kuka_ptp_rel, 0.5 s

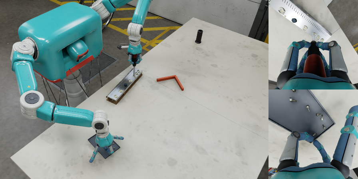R joints 72 47 -77 72 -101 71 -128, 583 -276 22, 13 -2 -99, 98 -17 14, 4, tips 0 -9 111, 96 0 108, 0 9 111, -93 0 111. L joints 123 64 -120 128 -72 55 -108, 357 218 165, -1 0 -100, -100 0 1, 22, tips 0 19 121, 18 0 121, 0 -17 121, -18 0 121. Torso joints 388. Base. Camera 1098 -713 1091, -45 56 -70, 78 63 0

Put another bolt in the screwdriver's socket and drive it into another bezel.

R: PTP_REL {A1 0.01, A2 -0.03, A3 -0.01, A4 -0.05, A5 0.01, A6 0.00, A7 -0.02}
R: GRIP(4.4)
L: PTP_REL {A1 -0.57, A2 -0.19, A3 -0.20, A4 -0.13, A5 -0.64, A6 -0.39, A7 0.15}
L: GRIP(7.4)
